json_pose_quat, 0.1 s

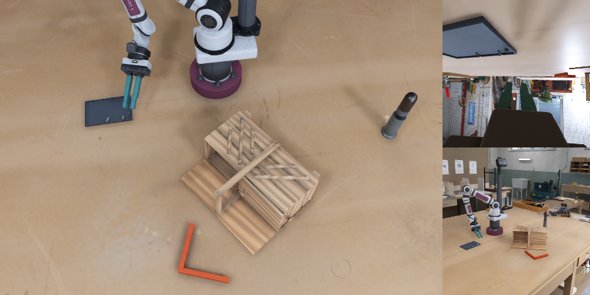R 119 -276 71, 88 -28 -39, 32 94 6, 13. Camera 879 -82 1090, -49 5 -87, 13 99 -1
{"arm": {"position": [0.119, -0.276, 0.071], "rotation": [0.547, 0.154, 0.820, -0.066], "gripper": 0.013}}

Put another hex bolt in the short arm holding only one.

{"arm": {"position": [0.107, -0.284, 0.052], "rotation": [0.527, 0.201, 0.817, -0.120]}}
